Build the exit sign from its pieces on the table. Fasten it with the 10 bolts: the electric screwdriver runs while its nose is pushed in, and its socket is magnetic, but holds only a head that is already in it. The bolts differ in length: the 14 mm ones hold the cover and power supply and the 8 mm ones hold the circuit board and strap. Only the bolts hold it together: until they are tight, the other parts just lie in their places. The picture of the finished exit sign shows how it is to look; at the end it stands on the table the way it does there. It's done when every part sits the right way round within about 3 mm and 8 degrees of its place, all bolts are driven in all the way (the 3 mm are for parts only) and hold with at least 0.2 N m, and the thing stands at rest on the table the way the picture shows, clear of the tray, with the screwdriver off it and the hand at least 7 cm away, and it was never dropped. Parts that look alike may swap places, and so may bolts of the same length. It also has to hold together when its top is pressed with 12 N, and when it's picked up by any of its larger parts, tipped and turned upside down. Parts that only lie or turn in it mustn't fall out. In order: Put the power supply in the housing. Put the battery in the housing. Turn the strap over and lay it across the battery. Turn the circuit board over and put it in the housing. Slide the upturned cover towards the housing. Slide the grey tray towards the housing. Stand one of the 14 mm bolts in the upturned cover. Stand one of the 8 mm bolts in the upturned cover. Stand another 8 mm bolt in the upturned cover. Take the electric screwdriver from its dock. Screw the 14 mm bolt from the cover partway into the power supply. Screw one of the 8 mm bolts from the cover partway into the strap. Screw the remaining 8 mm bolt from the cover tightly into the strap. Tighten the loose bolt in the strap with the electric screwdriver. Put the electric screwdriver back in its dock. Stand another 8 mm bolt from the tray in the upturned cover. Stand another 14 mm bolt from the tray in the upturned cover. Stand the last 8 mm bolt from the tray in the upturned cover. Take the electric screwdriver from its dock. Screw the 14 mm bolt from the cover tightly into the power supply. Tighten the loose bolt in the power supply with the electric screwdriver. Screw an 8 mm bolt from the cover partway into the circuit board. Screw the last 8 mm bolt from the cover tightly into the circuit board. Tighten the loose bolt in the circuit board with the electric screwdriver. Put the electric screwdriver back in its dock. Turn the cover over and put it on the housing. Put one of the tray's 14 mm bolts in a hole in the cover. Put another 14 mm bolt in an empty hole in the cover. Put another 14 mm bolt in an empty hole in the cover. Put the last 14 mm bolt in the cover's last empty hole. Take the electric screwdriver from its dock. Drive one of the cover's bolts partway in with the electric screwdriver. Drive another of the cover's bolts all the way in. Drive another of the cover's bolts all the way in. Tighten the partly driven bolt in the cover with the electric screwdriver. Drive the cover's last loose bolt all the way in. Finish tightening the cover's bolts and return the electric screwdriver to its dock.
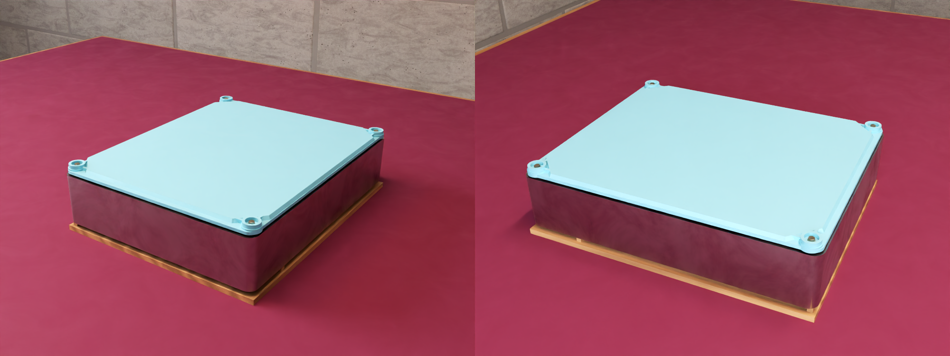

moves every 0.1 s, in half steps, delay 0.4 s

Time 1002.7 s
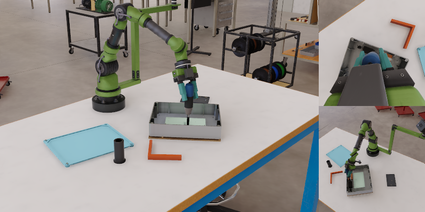C523 R537658634521588458410501457042e465578699

R496508501
R498510500
R499512502
R499512502
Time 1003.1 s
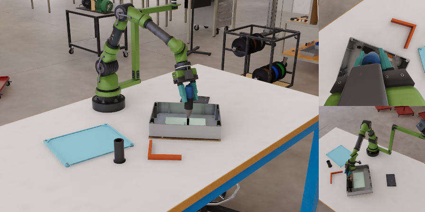C523 R537660634521588458410501457042e465578699

R497514503
hold
R496512501
hold
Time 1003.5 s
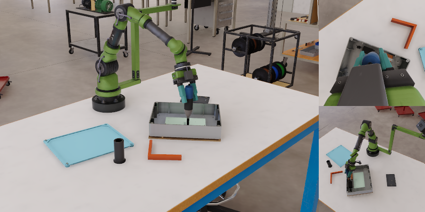C523 R536660634521588458410501457042e465578699

hold
hold
hold
hold
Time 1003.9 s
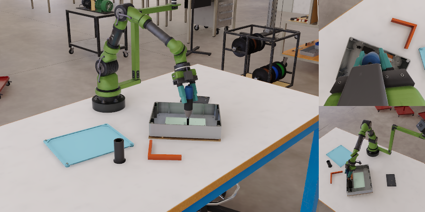C523 R536661634522588458410501457042e465578699

hold
hold
hold
hold
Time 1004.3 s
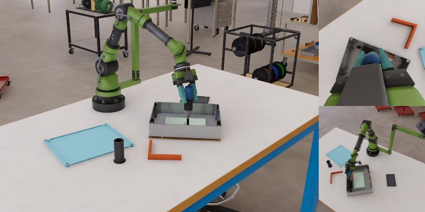C523 R536661634522588458410501457042e465578699

hold
hold
hold
R499512502
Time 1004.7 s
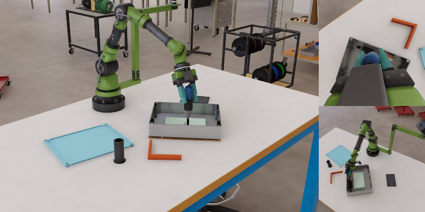C523 R536661634522588458410501457042e465578699

hold
hold
hold
R499512502
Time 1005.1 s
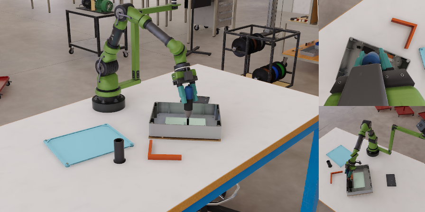C523 R536661634522588458410501457042e465578699

hold
hold
R496512501
hold
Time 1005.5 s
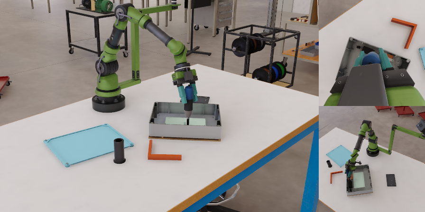C523 R536661635521588458410501457042e465578699

hold
hold
hold
hold
